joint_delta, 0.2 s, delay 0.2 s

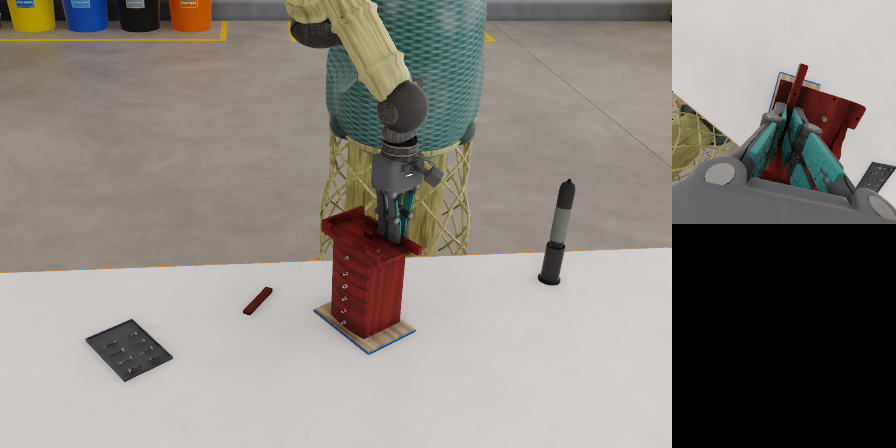R joints 135 9 30 111 -45 -40 13, 670 -36 212, 0 0 -100, 67 -75 0, 7. Torso joints 661. Base. Camera 1823 -93 854, -87 -4 -49, -6 100 3

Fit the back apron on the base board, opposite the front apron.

R507509509503497487473493 B500500500
